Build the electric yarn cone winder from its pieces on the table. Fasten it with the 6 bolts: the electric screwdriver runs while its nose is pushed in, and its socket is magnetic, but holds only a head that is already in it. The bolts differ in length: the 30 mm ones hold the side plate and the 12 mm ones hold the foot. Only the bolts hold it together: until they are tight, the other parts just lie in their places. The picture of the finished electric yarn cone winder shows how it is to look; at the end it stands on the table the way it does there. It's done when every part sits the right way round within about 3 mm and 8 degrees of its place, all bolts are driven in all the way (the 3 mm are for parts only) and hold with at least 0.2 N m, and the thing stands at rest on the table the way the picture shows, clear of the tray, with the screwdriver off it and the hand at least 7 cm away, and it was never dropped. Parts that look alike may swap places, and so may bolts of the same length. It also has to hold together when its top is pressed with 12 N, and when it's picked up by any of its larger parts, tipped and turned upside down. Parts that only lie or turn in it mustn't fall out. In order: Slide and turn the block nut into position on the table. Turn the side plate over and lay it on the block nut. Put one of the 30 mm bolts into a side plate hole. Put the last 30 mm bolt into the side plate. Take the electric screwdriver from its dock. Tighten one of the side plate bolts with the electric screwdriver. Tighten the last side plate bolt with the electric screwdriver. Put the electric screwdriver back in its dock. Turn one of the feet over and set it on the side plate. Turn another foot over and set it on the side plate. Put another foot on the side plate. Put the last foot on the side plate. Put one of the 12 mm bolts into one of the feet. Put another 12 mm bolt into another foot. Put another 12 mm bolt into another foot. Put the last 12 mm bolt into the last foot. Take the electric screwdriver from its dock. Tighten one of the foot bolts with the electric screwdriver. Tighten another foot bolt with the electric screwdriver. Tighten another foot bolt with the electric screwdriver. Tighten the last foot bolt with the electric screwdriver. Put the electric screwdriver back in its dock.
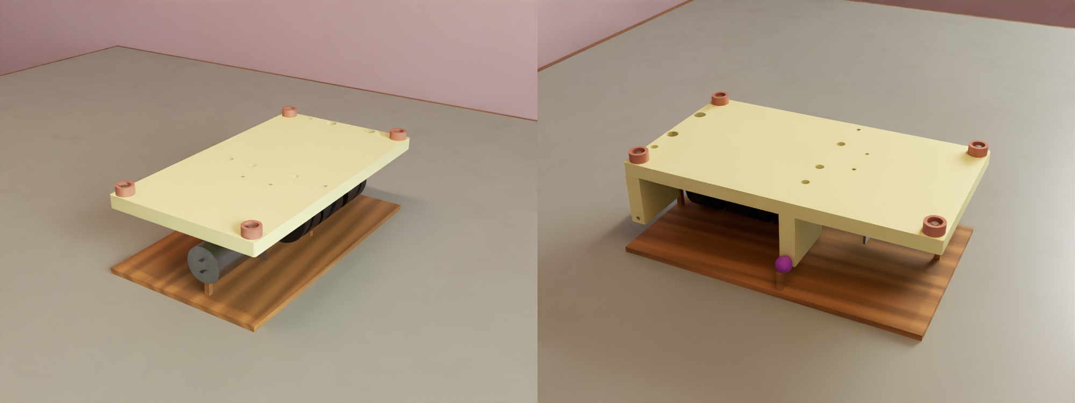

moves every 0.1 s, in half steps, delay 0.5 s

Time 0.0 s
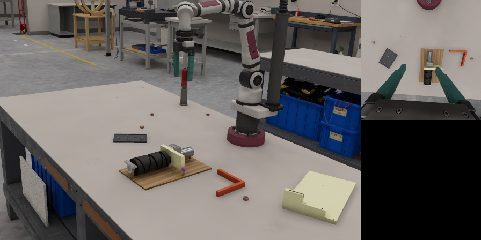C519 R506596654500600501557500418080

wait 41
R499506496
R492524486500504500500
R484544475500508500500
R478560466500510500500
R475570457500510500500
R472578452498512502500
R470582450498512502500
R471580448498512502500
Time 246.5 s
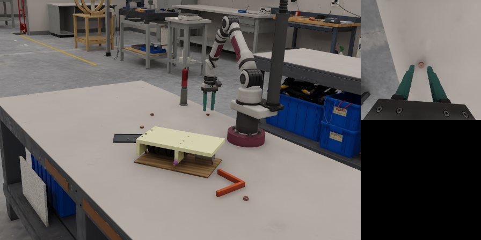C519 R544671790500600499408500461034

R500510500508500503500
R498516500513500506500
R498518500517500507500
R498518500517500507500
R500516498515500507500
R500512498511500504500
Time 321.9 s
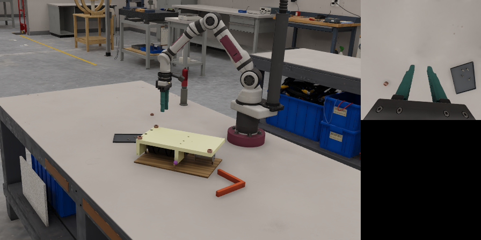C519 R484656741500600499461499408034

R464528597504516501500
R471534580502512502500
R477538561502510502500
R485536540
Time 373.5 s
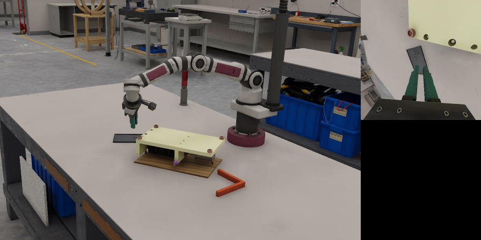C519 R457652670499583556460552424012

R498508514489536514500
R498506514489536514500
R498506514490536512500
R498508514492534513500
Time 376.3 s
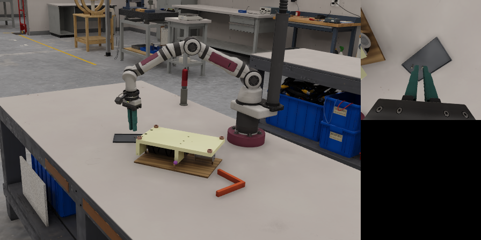C519 R454666691503600505428499569012

R498524502500504502500
R498514500
hold
hold
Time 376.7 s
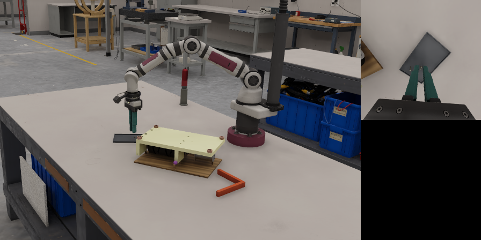C519 R454670694501600500444500583012

hold
hold
hold
hold
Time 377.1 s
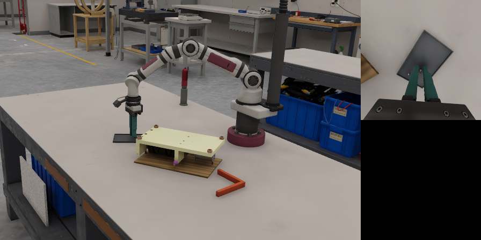C519 R453674694500600500446500584012

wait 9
R502504500
R502508500
R502510500
R500510500500498500500
R500508500
hold
hold
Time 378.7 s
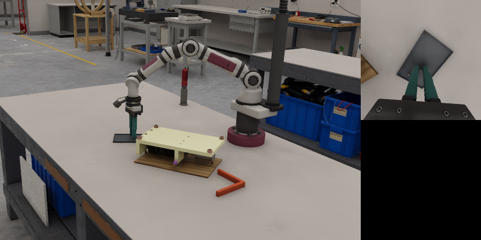C519 R454675694500600500446500584012

hold
hold
R500500500500500500489
hold
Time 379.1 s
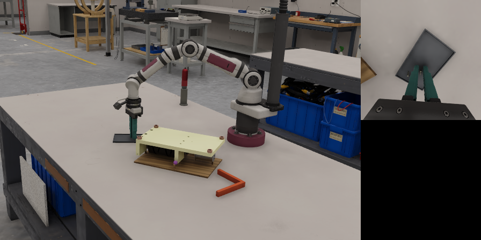C519 R454676694500600500446500584012

hold
hold
hold
hold
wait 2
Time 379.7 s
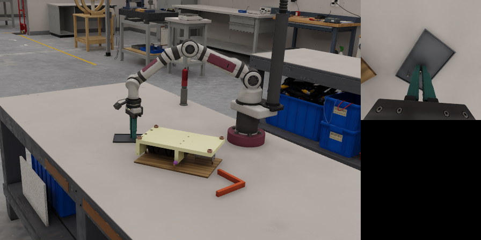C519 R454676694500600500446500584006

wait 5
R500494500
R500478498
R503462494496498501500
R506450491491494504500
R508446487486492508500
R511444484480488511500
R516446480476486512500
R516450477471484513500
R517454475469482515500
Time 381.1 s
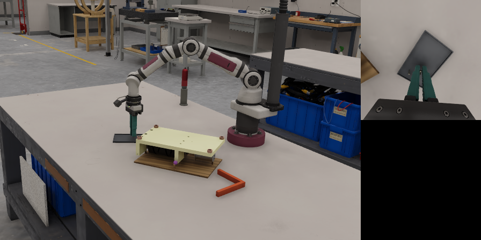C519 R454669693498600497444501583006

R519456475469482517500
R521460475469482517500
R521464475471482515500
R521468475471482515500
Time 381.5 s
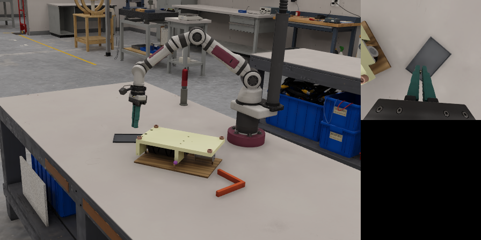C519 R456659690490598483437507578006

R521472475469482517500
R523474476469480517500
R522476478469480515500
R524478480469482515500
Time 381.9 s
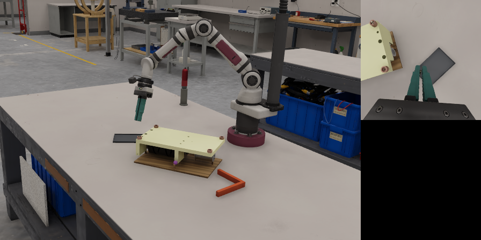C519 R460651684482590461427514567006

R524484480469482517500
R522488480471482517500
R522490480471482517500
R524494482471482517500
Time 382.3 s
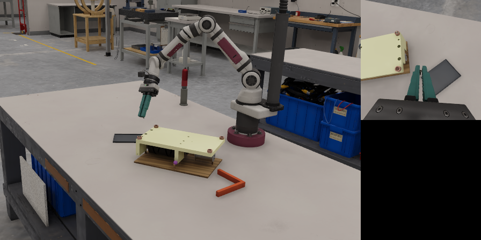C519 R465644679478576438416518551006

R526498482469482517500
R525502484469480517500
R525504484471480517500
R525508486473482515500
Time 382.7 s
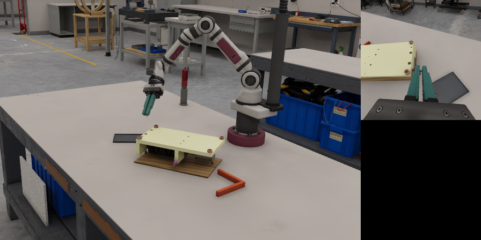C519 R469641675479560423409517539006

R525512486473484515500
R520514489475486514500
R516518493482490509500
R511518496489494506500
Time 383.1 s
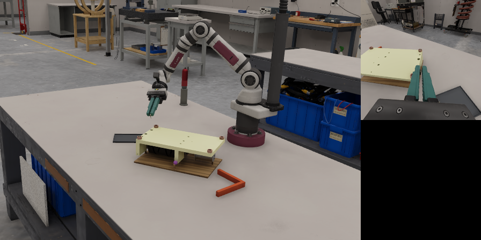C519 R474641671483540410403512523006

R507516497
R502512498498498502500
hold
hold
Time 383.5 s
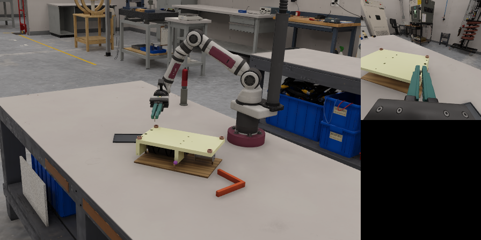C519 R479643669490521403401504511005

hold
hold
hold
hold
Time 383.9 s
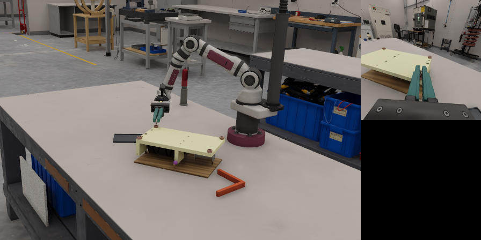C519 R480646668492517402400503509005

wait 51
R500502500
R500504500500500502500
R500504500
hold
hold
hold
hold
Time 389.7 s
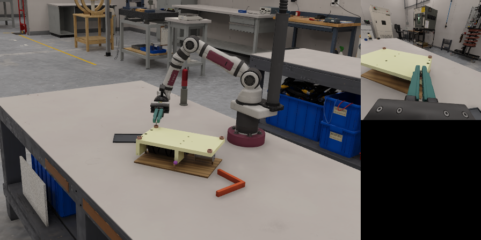C519 R480646668492517402400503509005

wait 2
R500502500
R500504500
R500504500
R500504500
R500504500502500500500
hold
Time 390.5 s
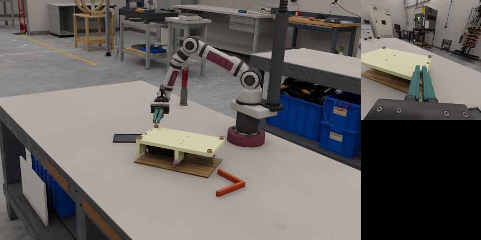C519 R480647668492517402400502509005

R500502498
hold
R500502500
hold
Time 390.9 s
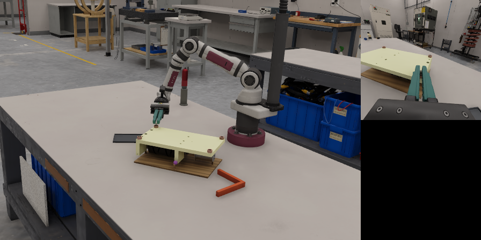C519 R480648668492517402400502509005

R500504500
hold
R500504500
hold
hold
